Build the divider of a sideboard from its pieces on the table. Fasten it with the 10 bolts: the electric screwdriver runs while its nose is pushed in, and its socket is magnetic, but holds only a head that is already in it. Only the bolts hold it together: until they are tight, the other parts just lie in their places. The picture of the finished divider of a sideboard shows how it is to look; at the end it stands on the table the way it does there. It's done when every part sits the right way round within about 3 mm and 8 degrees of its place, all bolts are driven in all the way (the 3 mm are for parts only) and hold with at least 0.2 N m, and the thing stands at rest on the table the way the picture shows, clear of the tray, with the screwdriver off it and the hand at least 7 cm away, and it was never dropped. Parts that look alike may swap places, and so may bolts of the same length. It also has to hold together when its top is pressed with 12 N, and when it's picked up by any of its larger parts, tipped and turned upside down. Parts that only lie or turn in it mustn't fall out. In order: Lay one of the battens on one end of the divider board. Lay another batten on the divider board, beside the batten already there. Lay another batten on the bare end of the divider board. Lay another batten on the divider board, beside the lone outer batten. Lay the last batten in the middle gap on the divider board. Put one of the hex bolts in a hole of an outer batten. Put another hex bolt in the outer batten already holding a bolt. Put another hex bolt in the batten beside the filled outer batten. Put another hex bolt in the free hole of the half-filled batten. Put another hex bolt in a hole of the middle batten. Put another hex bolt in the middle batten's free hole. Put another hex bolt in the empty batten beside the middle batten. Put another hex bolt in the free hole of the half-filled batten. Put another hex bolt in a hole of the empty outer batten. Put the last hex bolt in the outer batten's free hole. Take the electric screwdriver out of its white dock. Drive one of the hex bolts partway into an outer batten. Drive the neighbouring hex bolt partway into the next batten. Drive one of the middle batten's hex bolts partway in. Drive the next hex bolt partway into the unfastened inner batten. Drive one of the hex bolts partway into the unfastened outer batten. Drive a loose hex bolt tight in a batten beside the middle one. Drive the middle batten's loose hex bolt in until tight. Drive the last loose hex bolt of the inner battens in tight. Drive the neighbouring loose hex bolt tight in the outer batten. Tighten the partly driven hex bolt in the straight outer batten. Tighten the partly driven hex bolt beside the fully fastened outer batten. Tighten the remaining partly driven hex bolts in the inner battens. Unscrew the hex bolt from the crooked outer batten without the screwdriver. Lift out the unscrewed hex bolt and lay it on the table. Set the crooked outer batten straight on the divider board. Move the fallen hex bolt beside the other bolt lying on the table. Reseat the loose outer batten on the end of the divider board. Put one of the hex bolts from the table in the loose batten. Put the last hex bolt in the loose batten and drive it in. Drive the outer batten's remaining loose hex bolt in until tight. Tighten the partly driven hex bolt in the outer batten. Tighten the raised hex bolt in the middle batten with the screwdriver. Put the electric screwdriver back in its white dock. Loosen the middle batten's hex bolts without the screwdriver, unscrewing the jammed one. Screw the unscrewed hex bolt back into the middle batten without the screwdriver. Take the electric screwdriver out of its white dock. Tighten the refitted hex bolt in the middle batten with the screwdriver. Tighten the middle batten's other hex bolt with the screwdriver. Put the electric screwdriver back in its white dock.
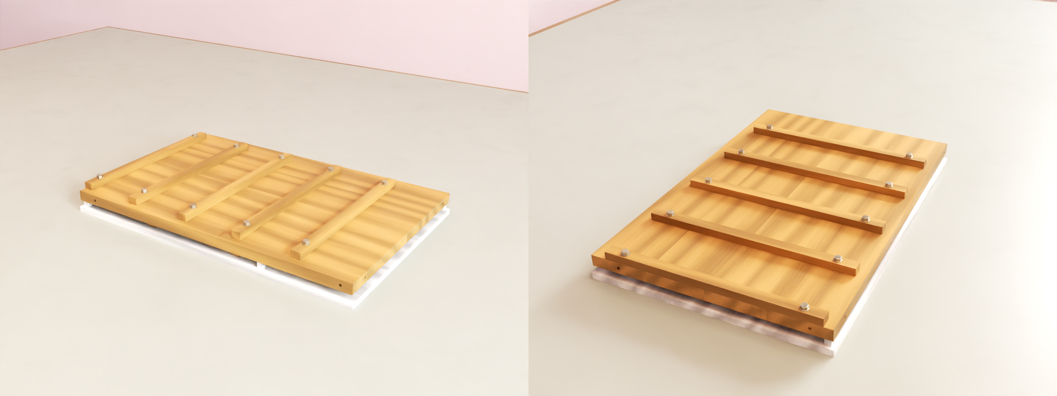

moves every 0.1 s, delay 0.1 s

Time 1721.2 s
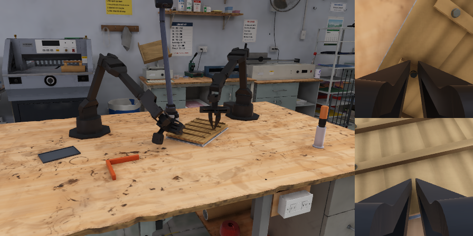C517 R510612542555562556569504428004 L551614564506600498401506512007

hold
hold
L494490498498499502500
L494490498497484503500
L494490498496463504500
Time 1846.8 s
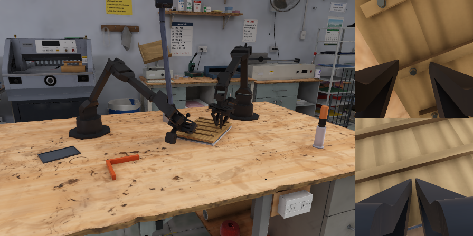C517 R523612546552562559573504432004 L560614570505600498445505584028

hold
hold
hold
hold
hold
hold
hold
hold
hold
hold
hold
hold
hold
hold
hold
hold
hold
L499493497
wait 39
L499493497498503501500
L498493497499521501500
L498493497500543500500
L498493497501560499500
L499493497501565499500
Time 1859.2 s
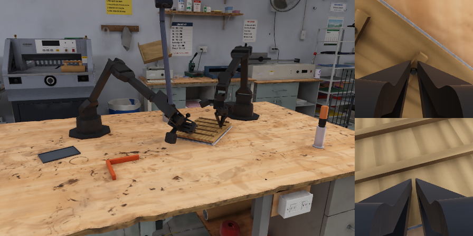C517 R523612546552562559573504432004 L560614570506600499513498401006

L495493496494432504500
L495493495494432504500
L495493495494432504500
L496493495494432504500
L496493495494432504500
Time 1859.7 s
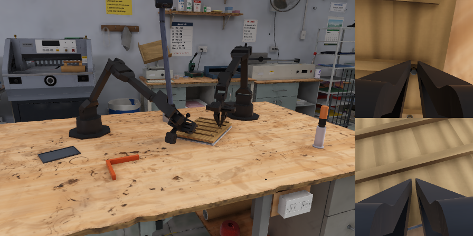C517 R523612546552562559573504432004 L560614571506600499595494469006

L496493495494432503500
L496493494493431503500
L496493494494432503500
L497493494494432503500
L497493495494432503500
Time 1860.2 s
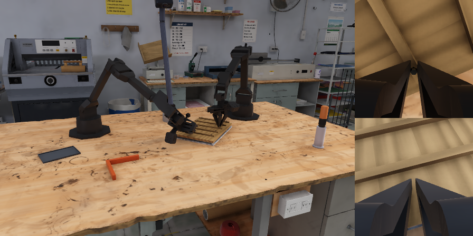C517 R523612546552562559573504432004 L560614571506600499582496556006

L497493495494431503500
L497493495494431503500
L497493495494432503500
L497493495494432503500
L497493496495433503522
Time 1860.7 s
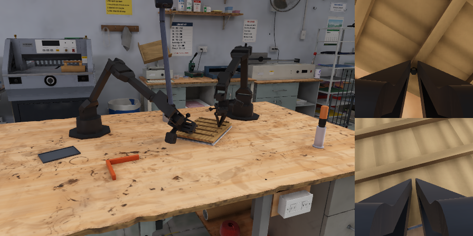C517 R523612546552562559573504432004 L560613570506600498485503599006

L497493496495450503500
L497493496497472502500
hold
hold
hold
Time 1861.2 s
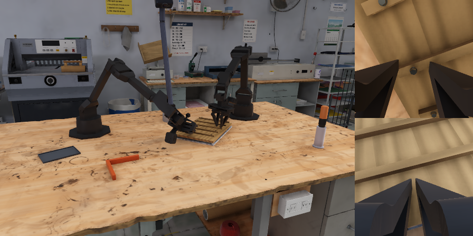C517 R523612546552562559573504432004 L560613570506600498444505583028

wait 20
L498493496498502501500
L498493496499520501500
L498493496500542500500
L498494496501559500500
L498494496501565500500
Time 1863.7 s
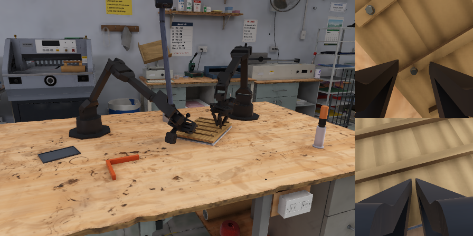C517 R523612546552562559573504432004 L560613570506600498470503595028

L498494496501566500500
L498494496501567499500
L498494497501566499500
L498494497501567499500
L498494497501567499500
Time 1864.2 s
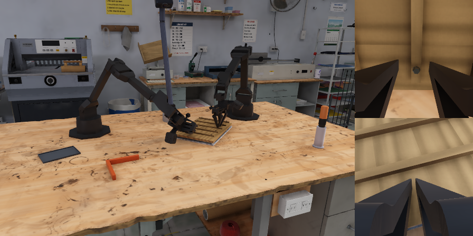C517 R523612546552562559573504432004 L560613570505600498571498571028

L498494497501568499500
L498494497501567499500
L498494498502567499500
L498494498502567499500
L498494498502568499500
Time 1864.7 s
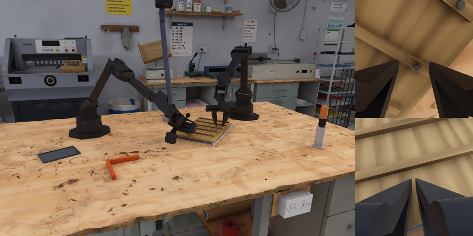C517 R523612546552562559573504432004 L560613570505600497599495488028

L498494498502567499500
L498494498502567499500
L498494498502567499500
L498494497502567499500
L498494497502567499500
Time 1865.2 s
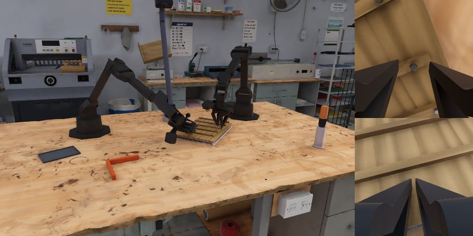C517 R523612546552562559573504432004 L560613570505600498542496410028

L498494497502567499500
L498494497501567499500
L498494497501566499500
L498494497501566499500
L498494497502567499484
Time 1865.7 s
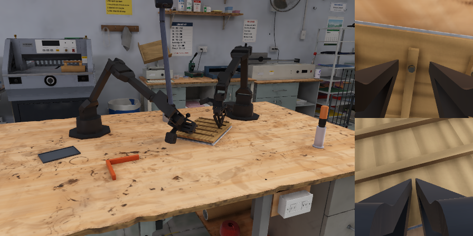C517 R523612546552562559573504432004 L560613570505600498447501415028

L498494498502567499500
L498494498502568499500
L498494497502567499500
L498494497502565499500
L498494497501547500500
